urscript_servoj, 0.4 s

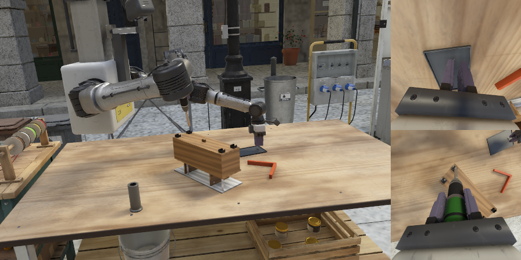R joints 102 26 -81 128 99 -73 2, 343 19 354, 6 38 -92, 97 19 14, 33. L joints 70 27 -81 51 79 -77 32, 675 262 45, 2 -5 -100, 13 -99 5, 12. Torso joints 303. Base. Camera 564 -1317 629, -13 94 -30, 99 11 -6
servoj([1.7805, 0.4524, -1.4115, 2.2380, 1.7296, -1.2784, 0.0406]) # right
rq_move(165) # right
servoj([1.2267, 0.4668, -1.4188, 0.8938, 1.3727, -1.3373, 0.5564]) # left
rq_move(223) # left
set_torso([0.303])
set_base([0.000, 0.000, 0.0000])

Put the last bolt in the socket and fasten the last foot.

servoj([1.7814, 0.4532, -1.4100, 2.2381, 1.7303, -1.2782, 0.0404]) # right
rq_move(254) # right
servoj([1.2369, 0.4439, -1.4281, 0.8624, 1.3670, -1.3571, 0.0732]) # left
set_base([0.000, 0.000, 0.0001])
